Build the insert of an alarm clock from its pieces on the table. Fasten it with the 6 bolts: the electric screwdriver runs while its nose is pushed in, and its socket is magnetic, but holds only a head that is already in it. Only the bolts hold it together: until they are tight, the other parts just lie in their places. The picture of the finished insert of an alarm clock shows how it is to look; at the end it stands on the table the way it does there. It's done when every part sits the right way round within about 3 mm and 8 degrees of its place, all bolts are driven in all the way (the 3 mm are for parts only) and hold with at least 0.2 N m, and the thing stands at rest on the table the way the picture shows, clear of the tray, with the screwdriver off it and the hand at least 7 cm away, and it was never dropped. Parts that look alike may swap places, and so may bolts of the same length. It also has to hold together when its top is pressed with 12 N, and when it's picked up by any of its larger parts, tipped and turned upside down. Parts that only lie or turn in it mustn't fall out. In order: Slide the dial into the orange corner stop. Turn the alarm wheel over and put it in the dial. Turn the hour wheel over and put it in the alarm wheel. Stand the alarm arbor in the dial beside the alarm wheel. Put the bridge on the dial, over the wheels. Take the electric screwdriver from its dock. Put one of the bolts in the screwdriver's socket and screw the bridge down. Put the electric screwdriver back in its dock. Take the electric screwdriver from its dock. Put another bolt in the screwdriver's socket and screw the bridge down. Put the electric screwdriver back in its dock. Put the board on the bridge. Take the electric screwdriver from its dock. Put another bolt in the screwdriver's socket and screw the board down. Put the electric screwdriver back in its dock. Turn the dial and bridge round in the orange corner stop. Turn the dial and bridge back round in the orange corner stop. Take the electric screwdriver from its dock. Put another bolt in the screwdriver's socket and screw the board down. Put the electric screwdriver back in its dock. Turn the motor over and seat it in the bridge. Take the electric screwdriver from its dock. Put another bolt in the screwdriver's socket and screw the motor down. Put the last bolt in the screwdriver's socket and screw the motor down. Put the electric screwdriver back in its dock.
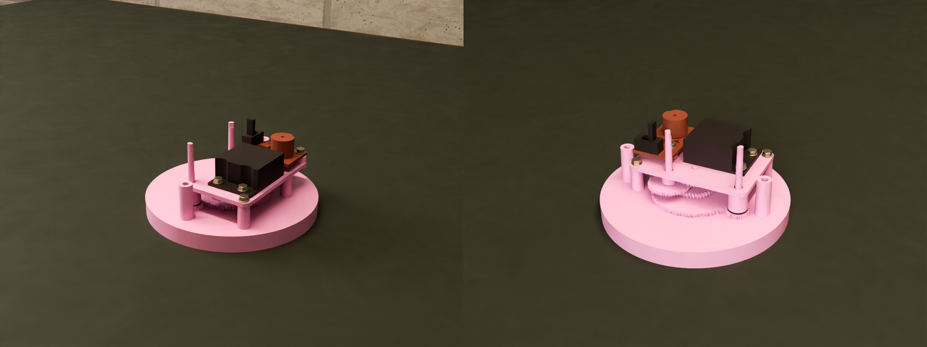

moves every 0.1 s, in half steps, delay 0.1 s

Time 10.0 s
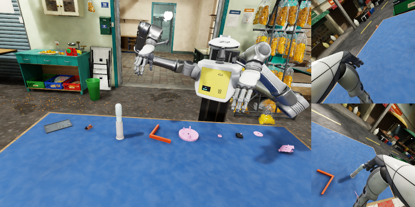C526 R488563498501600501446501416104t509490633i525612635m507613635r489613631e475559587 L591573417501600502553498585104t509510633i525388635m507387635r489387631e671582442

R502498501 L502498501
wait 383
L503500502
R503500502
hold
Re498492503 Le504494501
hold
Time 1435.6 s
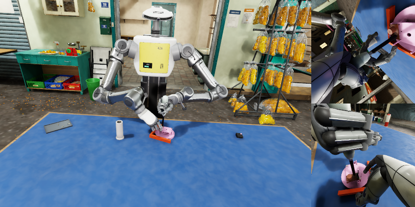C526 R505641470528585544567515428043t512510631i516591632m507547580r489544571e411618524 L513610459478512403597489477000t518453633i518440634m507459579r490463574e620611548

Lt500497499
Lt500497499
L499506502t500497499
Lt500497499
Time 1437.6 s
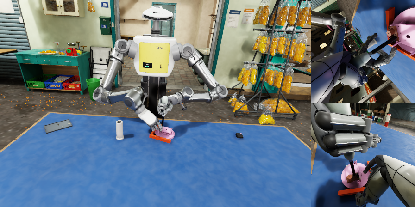C526 R505641470528585544567515428043t512510631i516591632m507547580r489544571e411618524 L512611460478513403597488477000t518453633i518440634m506460579r489463574e620611547

L500512500t500497499
L499512502t500497499r500495494
Lt500497499
Lt500497499
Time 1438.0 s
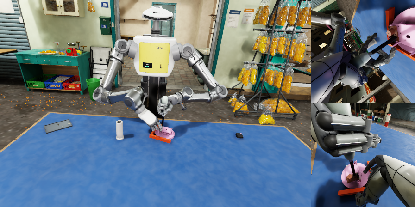C526 R505641470528585544567515428043t512510631i516591632m507547580r489544571e411618524 L512611460479513403597489477000t518453633i518440634m507460579r489464573e620611547

Lt500497499
Lt500497499
L502512501t500497499
Lt500497499
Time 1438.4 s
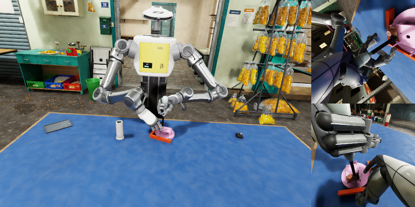C526 R505641470528585544567515428043t512510631i516591632m507547580r489544571e411618524 L512611460478513403597488477000t518453633i518440634m507460579r489464573e620611547

Lt500497499
Lt500497499
L499510502t500497499
L499506502t500497499
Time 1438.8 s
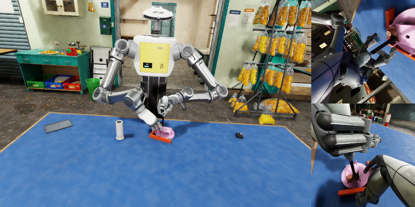C526 R505641470528585544567515428043t512510631i516591632m507547580r489544571e411618524 L513611460478513403597488477000t518453633i518440634m507460579r490464573e620610547

L499504502t500497499
L499500502t500497499
L500496503t500497499
L502496501497494500500t500497499e483522517
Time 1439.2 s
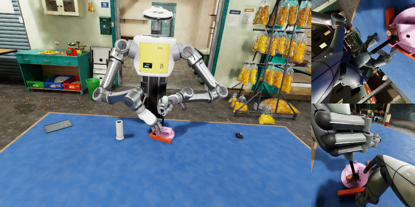C526 R505641470528585544567516428043t512510631i516591632m507547580r489544571e411618524 L512611459478513403597488477000t518453633i518440634m507460579r490464573e620611547

L503498502497488500500t500497499
L503500502497484500500t500497499
L503500502497486500500t500497499
L502500501t500497499
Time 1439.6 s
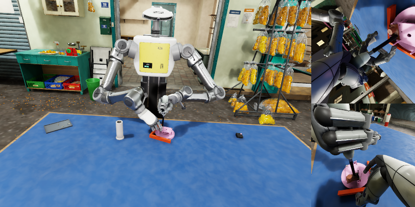C526 R505641470528585544567515428043t512510631i516591632m507547580r489544571e411618525 L513610459485512402598488484000t518453633i518440634m507460579r490464573e617615551

Lt500497499
L496502502498506499500t500497499
L496502502498508499500t500497499
Lt500497499
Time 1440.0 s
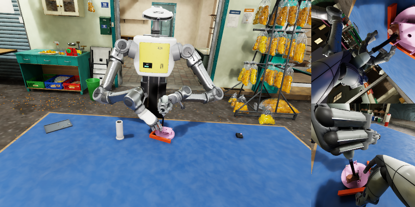C526 R505641470528585544567515428043t512510631i516591632m507547580r489544571e411618525 L514610459486512402598488485000t518453633i518440634m507460579r490464573e616616552

L499500502500502500500t500497499
L499500502t500497499
Lt500497499
Lt500497499
